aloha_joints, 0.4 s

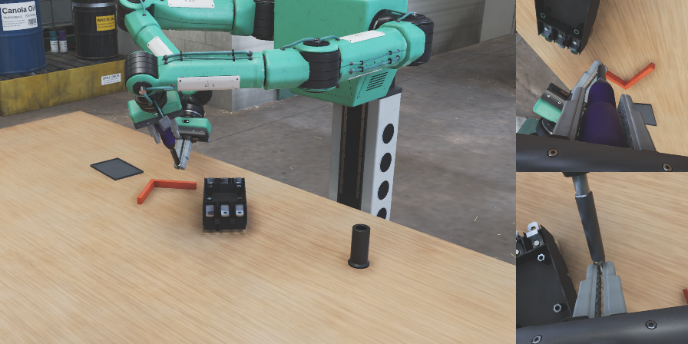R joints 97 35 -119 117 -142 47 -102, 596 -68 893, 57 33 -75, 51 -86 0, 4. L joints 89 3 -89 42 123 -102 99, 674 -20 1000, -50 -29 -81, 76 -59 -26, 35. Torso joints 620. Camera 1588 1117 1479, -68 -63 -37, -68 73 1
[1.558, 0.061, -1.561, 0.729, 2.140, -1.783, 1.720, 0.31, 1.690, 0.610, -2.078, 2.042, -2.481, 0.816, -1.772, 0.03, 0.620]

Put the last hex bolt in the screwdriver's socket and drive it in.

[1.538, 0.060, -1.513, 0.731, 2.100, -1.789, 1.116, 0.00, 1.688, 0.610, -2.077, 2.042, -2.486, 0.817, -1.770, 0.00, 0.621]
